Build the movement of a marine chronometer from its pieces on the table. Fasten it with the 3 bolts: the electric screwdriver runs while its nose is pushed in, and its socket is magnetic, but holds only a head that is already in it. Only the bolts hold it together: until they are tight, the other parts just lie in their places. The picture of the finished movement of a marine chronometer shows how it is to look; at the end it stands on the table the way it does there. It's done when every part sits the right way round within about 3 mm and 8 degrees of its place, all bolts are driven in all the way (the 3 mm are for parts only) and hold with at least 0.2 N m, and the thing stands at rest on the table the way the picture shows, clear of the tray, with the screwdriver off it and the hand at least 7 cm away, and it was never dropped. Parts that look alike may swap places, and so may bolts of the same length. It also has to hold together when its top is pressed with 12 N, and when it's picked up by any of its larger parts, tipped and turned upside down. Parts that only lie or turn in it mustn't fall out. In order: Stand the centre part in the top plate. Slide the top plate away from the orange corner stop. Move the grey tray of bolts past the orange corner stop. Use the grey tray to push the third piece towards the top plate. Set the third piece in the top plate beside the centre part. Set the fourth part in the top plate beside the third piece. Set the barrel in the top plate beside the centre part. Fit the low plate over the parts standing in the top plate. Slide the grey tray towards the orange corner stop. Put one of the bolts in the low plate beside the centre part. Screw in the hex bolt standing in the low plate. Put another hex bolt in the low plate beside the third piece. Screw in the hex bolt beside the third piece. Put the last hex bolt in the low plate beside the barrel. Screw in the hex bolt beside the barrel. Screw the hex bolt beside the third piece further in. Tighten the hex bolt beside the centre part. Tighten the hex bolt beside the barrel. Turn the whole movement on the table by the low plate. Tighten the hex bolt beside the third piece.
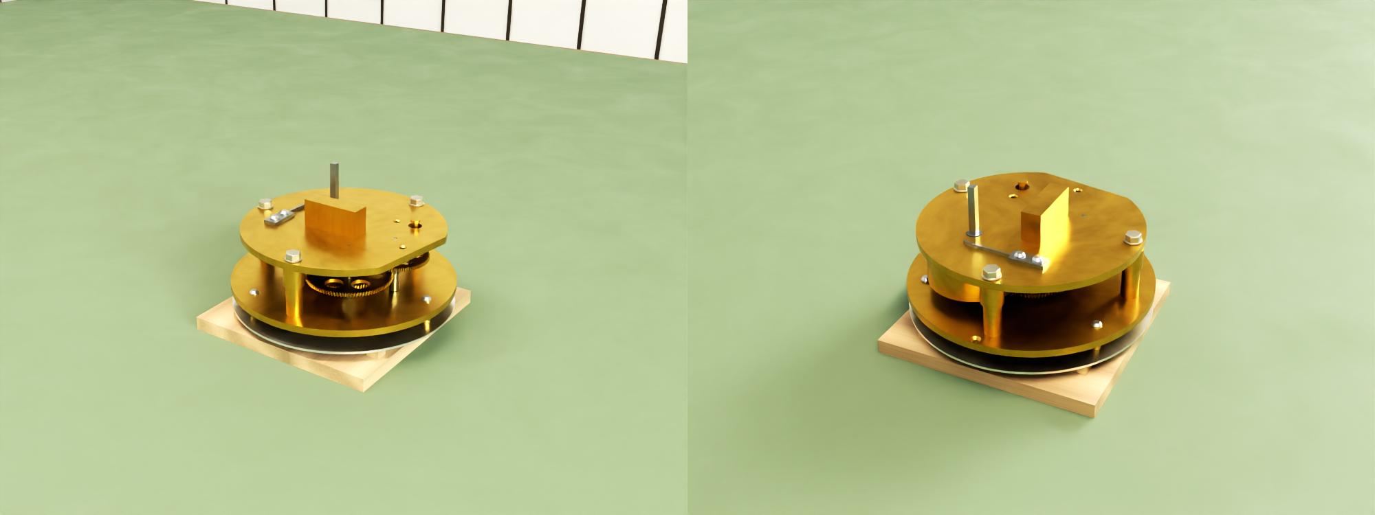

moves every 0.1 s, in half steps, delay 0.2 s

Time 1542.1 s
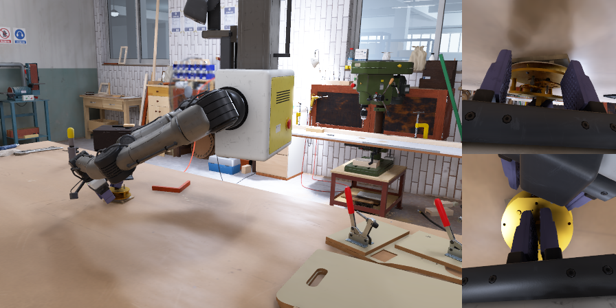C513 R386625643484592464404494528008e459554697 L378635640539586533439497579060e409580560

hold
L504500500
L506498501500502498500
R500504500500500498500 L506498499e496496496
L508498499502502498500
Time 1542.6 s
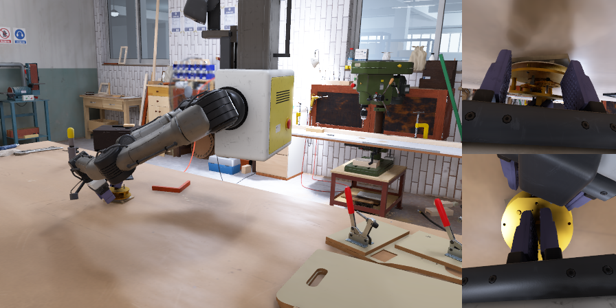C513 R386625643484592465404494528008e459554697 L378635640539585534438497579060e409580560

R498504500500500498500
hold
L508500499500502498500
hold
L510498499
hold
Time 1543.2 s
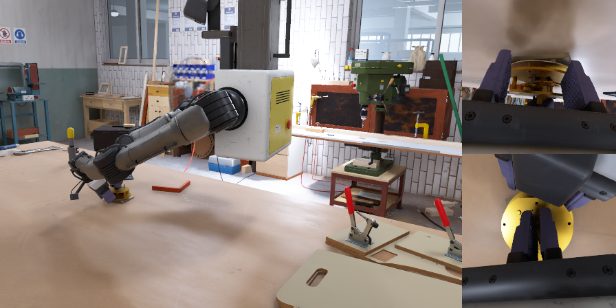C513 R386625643486592464404496528008e459554696 L379634640540585535438497578061e408580559

L508500499502504498500
hold
hold
hold
hold
hold
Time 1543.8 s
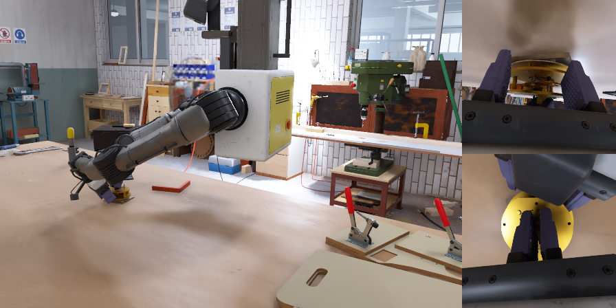C513 R386625643486592464404496528008e459554696 L379634640540584536438497578061e409580558

hold
hold
hold
hold
hold
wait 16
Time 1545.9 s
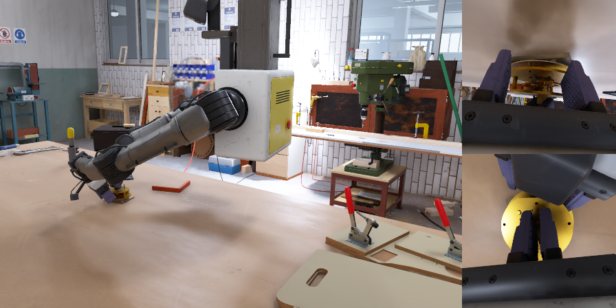C513 R386626643486592464404496528008e459554696 L379634639540584536438497578061e409580558

hold
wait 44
R498502500
hold
hold
hold
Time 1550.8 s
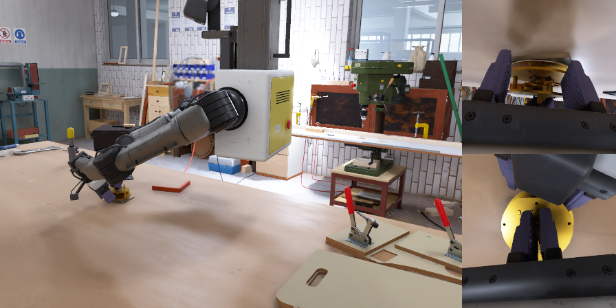C513 R386626643486592465404496528008e459554696 L379634639540584536438497578060e409580558

hold
hold
hold
hold
hold
hold
hold
hold
hold
hold
hold
hold
hold
hold
hold
hold
hold
hold
hold
hold
hold
hold
hold
hold
hold
hold
hold
hold
hold
hold
hold
hold
hold
hold
hold
hold
hold
hold
hold
hold
hold
hold
hold
L508500501
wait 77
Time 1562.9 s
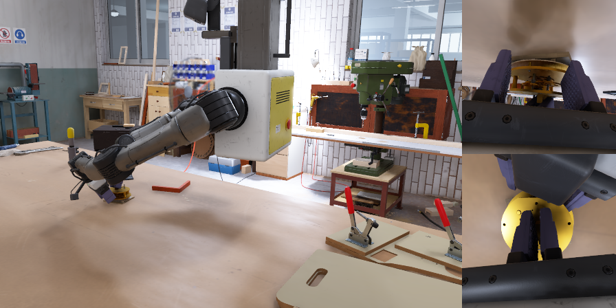C513 R386626643486592465404496528008e459554696 L379634639540584536438497578060e408580558

hold
hold
hold
hold
hold
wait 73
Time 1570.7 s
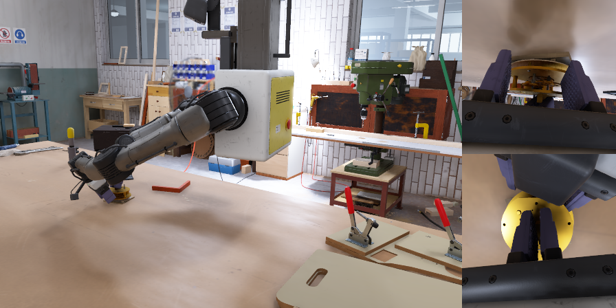C513 R386626643486593465404496528008e459554696 L379634639540584536438497578060e408580558

hold
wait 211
L506500499498502500500
L502500498496504504500
L498500496493504505500
L495500493493504507500
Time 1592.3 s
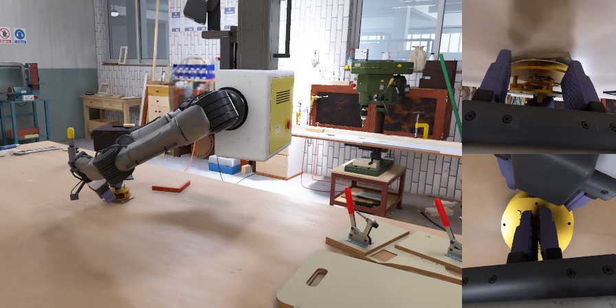C513 R386626643486593465404496528008e459554696 L379634639540584535438497578060e408580558

R496502500502500500500 L491500491493504507500
R496502500502500498500 L487500487493502509500
R496502500500500496500 L485498489493500509500
R498504502 L485496490493500507500
R498506502 L488496495495500506500
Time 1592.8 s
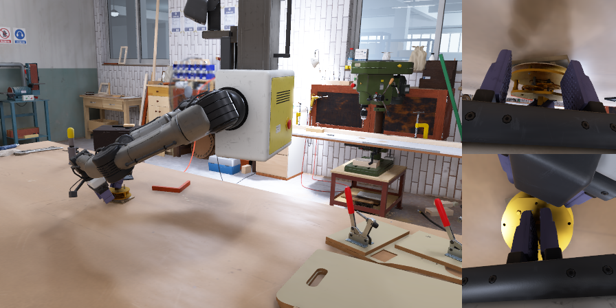C513 R386626643487593465404497527008e458554696 L377634638535589529440497580060e408578558

R498508502
R498510500 L500500498
R498512500502502502500
R498514500
R498516502
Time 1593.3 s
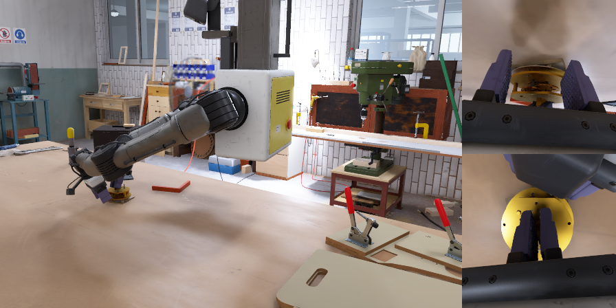C513 R386626643488593465404498527008e458555695 L375634637531591527440497580060e407577558

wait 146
R500516500
hold
hold
hold
hold
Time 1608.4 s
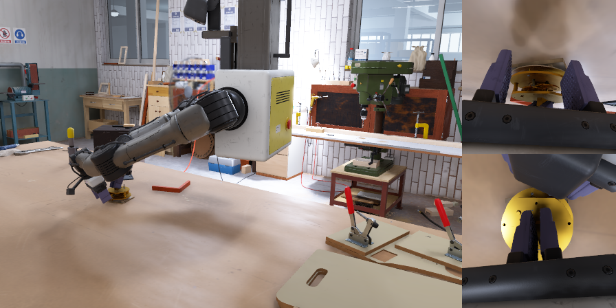C513 R385626643488593465404498528008e458555695 L375634637531591527440497580060e407577558

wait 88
R500514500
R500512500
R500508500
R500506500
R500504500
R500502500500500500514
R500502500500500500507
hold
hold
hold
hold
hold
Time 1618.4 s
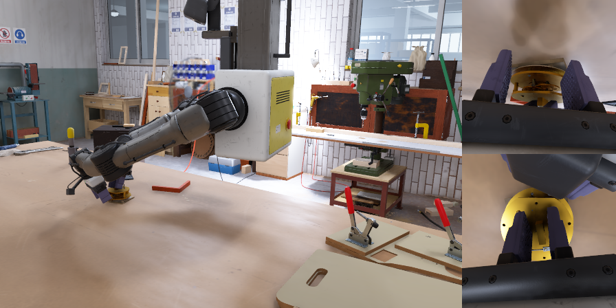C513 R385626643488593466404498528022e458555695 L375634637531591527440498580060e407577557

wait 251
R500500500500500500485
hold
hold
hold
hold
hold
hold
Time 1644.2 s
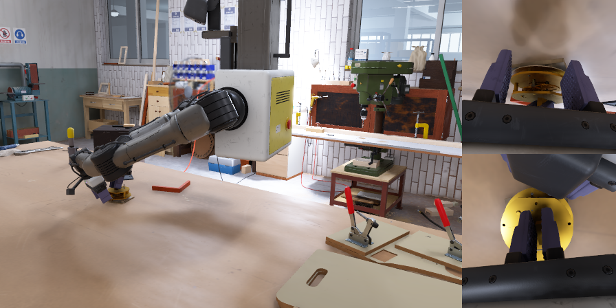C513 R385626643488593466404498528011e458555695 L375634637531591527440498580060e407577558

hold
R498500500500502500500
Re498492500
R498500500500502500515
R500500500500500500507
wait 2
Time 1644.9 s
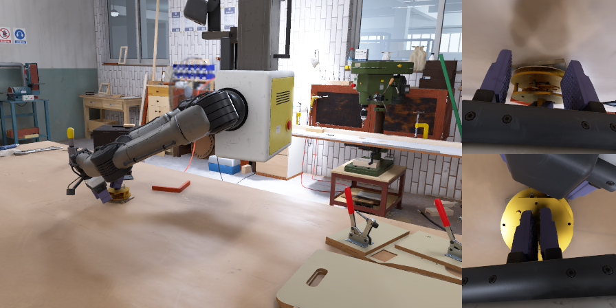C513 R385626643488593466404498529008e458554695 L375634637531591527440498580060e407578557

hold
hold
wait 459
R500494500 L494496497
R500480498 L485488490
R502466500500502500540 L477478484
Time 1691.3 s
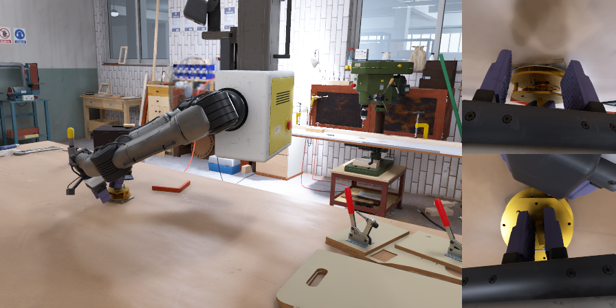C513 R385626643488593466404498529015e458554695 L375634637531591527440497580060e407578557

R505460507500502500540 L474472477498498500500
R520464518500504498540 L476470476496494500500
R541474538501510494540 L485470472492486497500
R559484554501516490540e541468558 L495472469490478497500e489484465
R570490563501518488540 L501474468488470497500
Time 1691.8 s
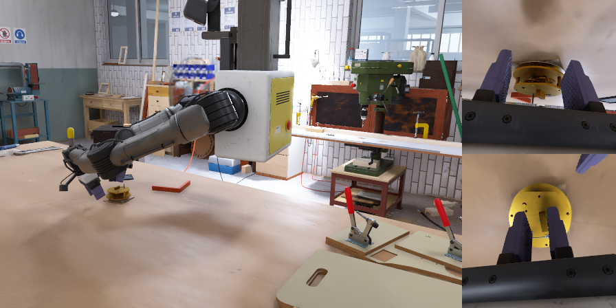C513 R387618644487593466405498530027e460549699 L370628632531591526438499578060e405575555

R574492565501520486540 L503474468486468497500
R576492568499520486540e560474562 L505474464484466494500
R578490570501520488500 L507472465484466494500
R577490572501520488500 L505472466486468495500
R578494570501520486500e571480551 L505474466486468497500
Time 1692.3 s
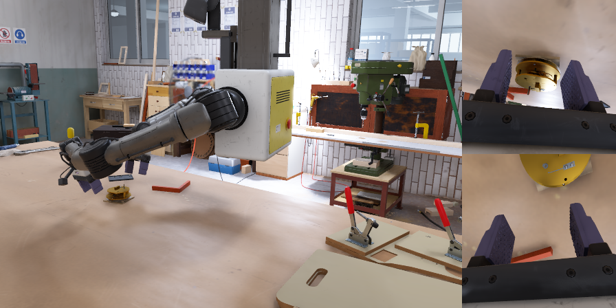C513 R403615658491594469411506544067e473541716 L369622625527593524422507562060e402572544

R578496570501520486500 L505474466486466497500e494486461
R578498568503520488500e572480543 L503476464486466497500
R580500566503520488500 L504478462486466497500
R578494566503520488500 L501470464488468497500
R576502568503522488500 L501476466488468497500
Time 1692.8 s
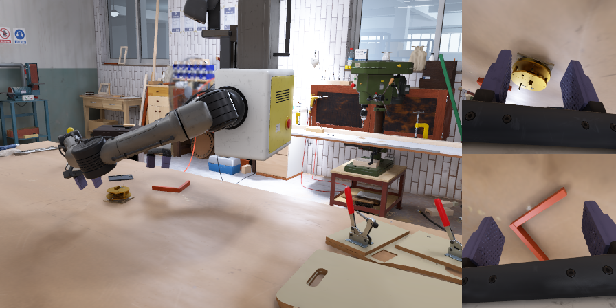C513 R425613678496596472423515562094e493536729 L370615614524595519406517530060e401569534

R576502568503522488500e580490526 L503474466488466497500
R576502566501520488500 L505474466488466499500e499488466
R576504568503520488500e581494518 L505474466488466499500
R578506568503520488500 L507478467488466497500e499496468
R580500566503520490500e585494510 L505470466488466499500
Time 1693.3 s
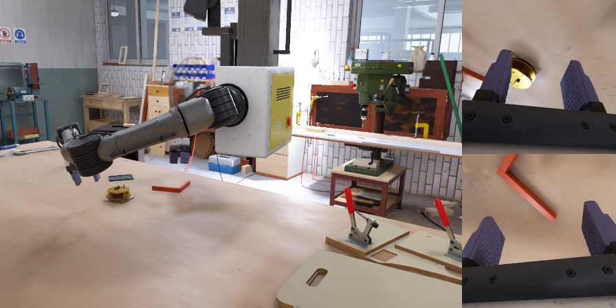C513 R445613696500597474438520576094e514533737 L370608604519597516402520498060e401564524

R582506566503522490500e592510507 L503478466488466499500e501496470
R578498568505522490500 L501470466490466499500
R576504570505520488500 L503478466488466497500
R574498569505520490500 L501468466490466499500
R576504570505522490500 L503474466490466501500
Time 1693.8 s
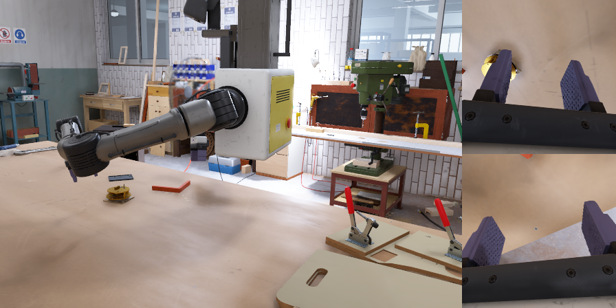C513 R466614714504597477456523587094e538535740 L371602594516598511408519465060e402562516

R580504570505522490500 L505474464490466501500
R580506570505522488500 L505476464490466499500
R578508570505522490500 L503476464490466499500
R574506569505520490500 L503474466490466501500
R574506569507520491500 L505474466490466501500
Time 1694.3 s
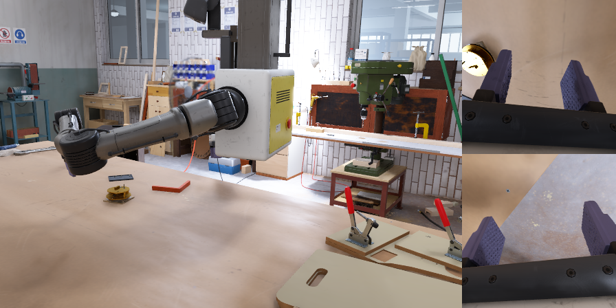C513 R486614732509597479476522595094e558537737 L371594584513599507424515436060e403558508

R576506570507522491500 L505474466492464501500
R578506568507522491500e546510482 L503474466492464501500
R578506568507522491500 L503474466492466501500e506480475
R576506570507520493500e534510485 L503474466492466501500
R576506570507520493500 L501472464492466503500
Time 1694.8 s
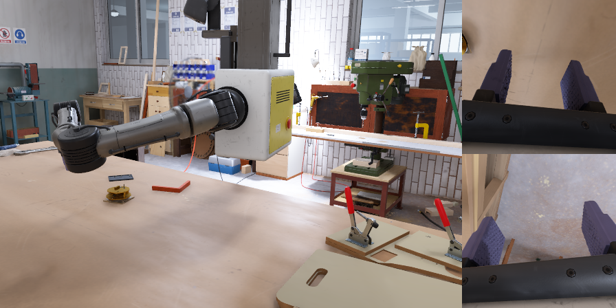C513 R503616749512598482495519598094e572539733 L372588575511599503446508416060e405555501

R576508568507522493500 L503476464492466503500
R578510566507522491500 L503474466492466503500
R578514566507520491500 L503478470494468501500
R578514568507520493500 L502480476496474502500
R576514568509522493500 L504486484496484502500
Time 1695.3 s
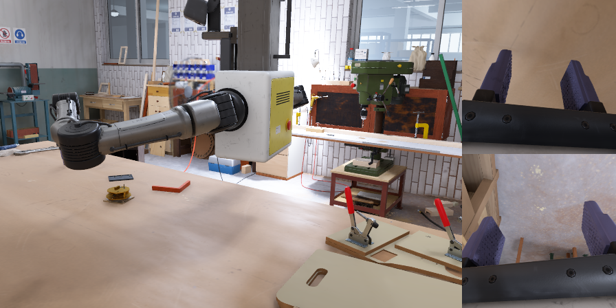C513 R526618769517597485518512598094e578540730 L374580564508600498478500402060e408551494

R576514568509522493500 L503494492498492500500
R566514561509518493500
R550514547507514495500 L498500500500500500500
R531512529504508496500
R513504511 L500500500
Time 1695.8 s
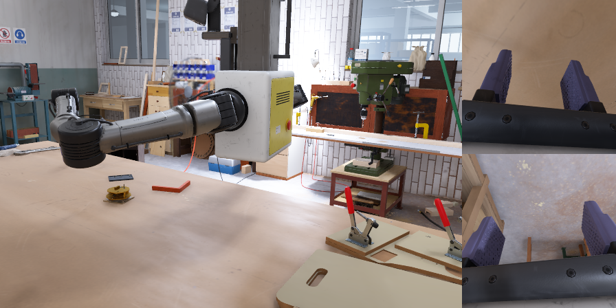C513 R545622787520597488537504593094e576540731 L375577560507600497492497400060e409549491

R504500502
hold
hold
hold
hold
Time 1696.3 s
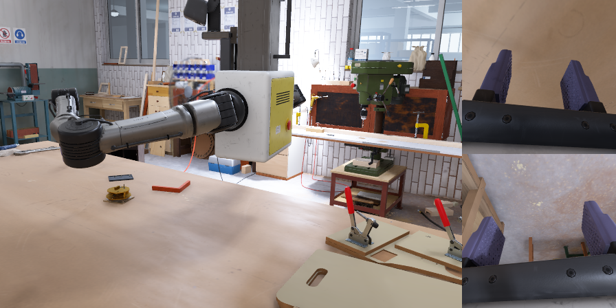C513 R550624791521597489540502592094e574540732 L374577560507600497492497400060e409549491

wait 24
B500501504
B501502513
B502504525
B502507536
B502509546
B503510556
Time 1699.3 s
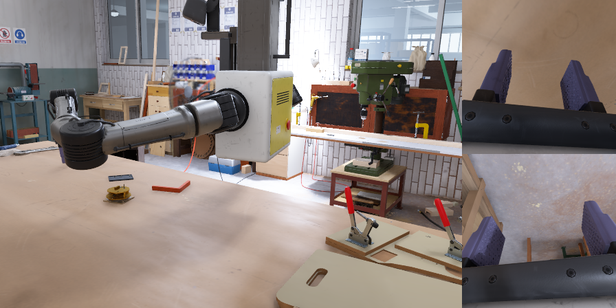C513 R544623791522597489538502593094e568540733 L375577556507600497494497400060e412549487

B504512564
B505513570
B506514575
B507514579
B509513581
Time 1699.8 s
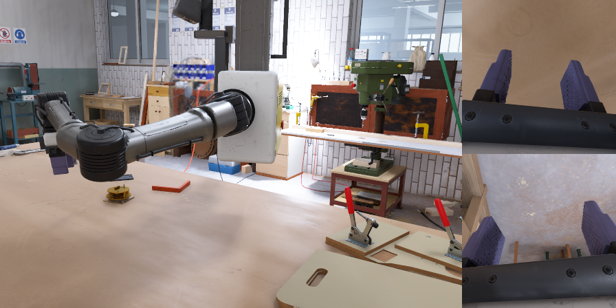C513 R495623786523597494516502599094e533540735 L382577520508600498517497401060e432549461

B510513580
B509513579
B510512576
B510509571
B509508564
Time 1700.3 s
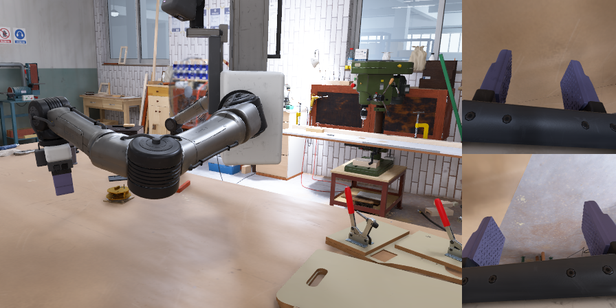C513 R437623767524597501490502599094e483540726 L398577480507600501542497409060e466549435

B508507557
B508506548
B506504538
B504503526
B502501515
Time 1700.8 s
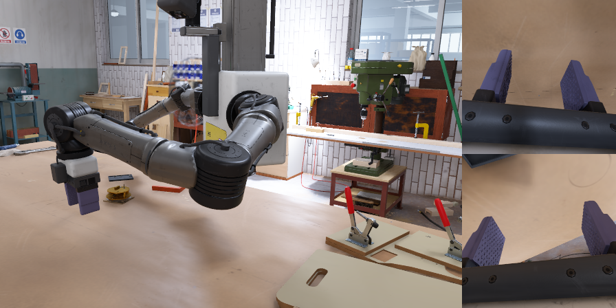C513 R387624735523597507465502594094e446540711 L423577448507600502564497423060e495549423

hold
hold
hold
hold
hold
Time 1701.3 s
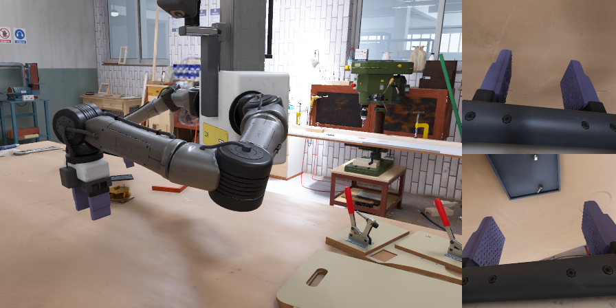C513 R378624728523597508460502592094e438540706 L428577443507600503568497427060e502549421

hold
hold
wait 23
E498500
E488498
E467493
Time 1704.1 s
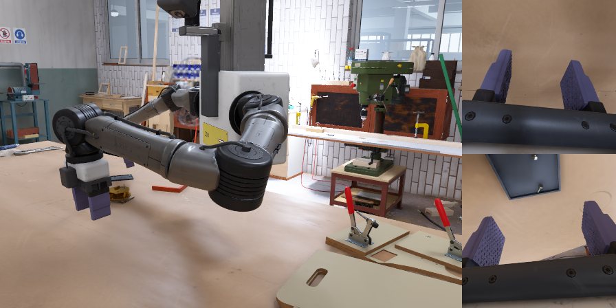C513 R378624728523597508460502592094e438540706 L428577443507600503568497426060e502549421

E440487
E411480
E384474
E362469
E344465
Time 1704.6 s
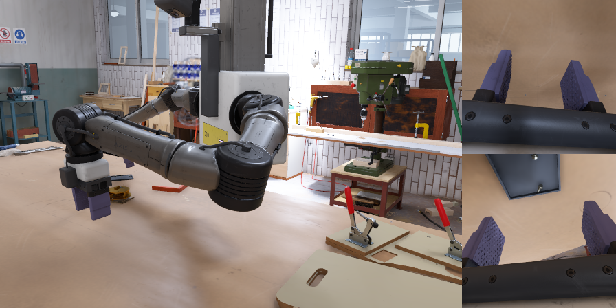C513 R378624728523597508460502592094e438540706 L428577443507600503568497426060e502549421

E332462
E326461
E328461
E335462
E349466
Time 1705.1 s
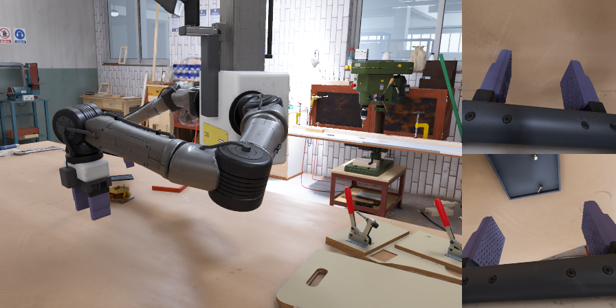C513 R378624728523597508460502592094e438540706 L428577443507600503568497426060e502549421

E367470
E392476
E420482
E451489
hold
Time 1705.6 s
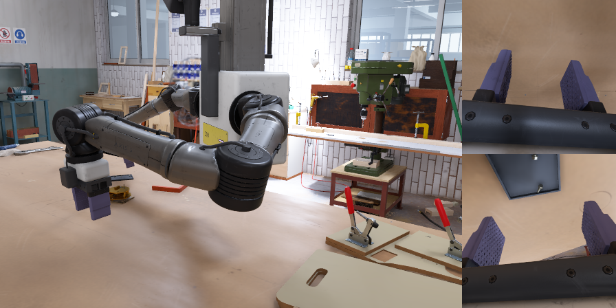C513 R378624728523597508460502592094e438540706 L428577443507600503568497426060e502549421

hold
hold
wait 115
R498502499
R491512495
R484522488
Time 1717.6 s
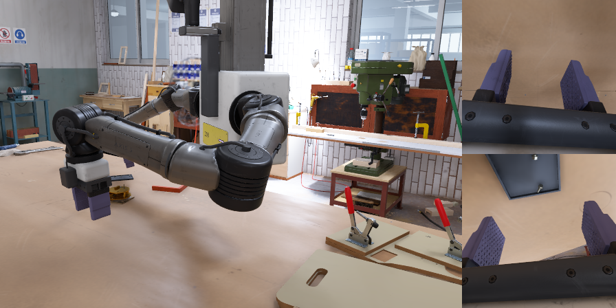C513 R378624728523597508460502592094e438540706 L428577443507600503568497426060e502549421

R477530485
R473534483
R474534485
R477532487
R483526493
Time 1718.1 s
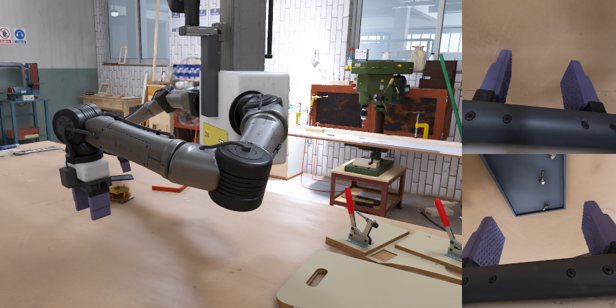C513 R374629726523597508460502592094e430541702 L428577443507600503568497426060e502549421

R490520497
R496514500
R500512500
R498514499
R500514500
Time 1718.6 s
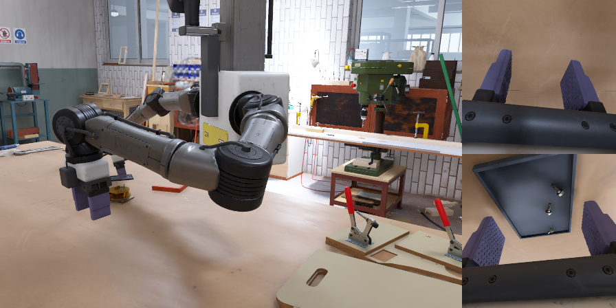C513 R370636723523597508460502592094e423544698 L428577443507600503568497426060e502549421

R500508500
hold
hold
R500500500498498499460
R500500500498498499460
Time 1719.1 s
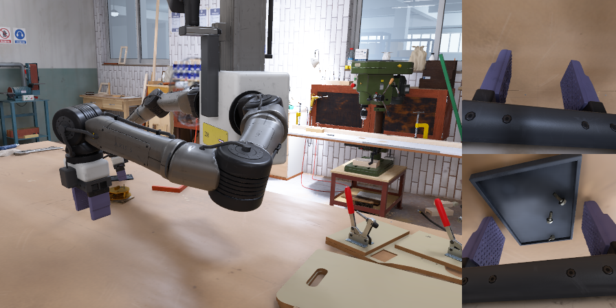C513 R370639723523597508460502592094e422545697 L428577443507600503568497426060e502549421

R500500500500500500460
hold
R500500500500500500460
R500500500500500500460
R500500500500500500490
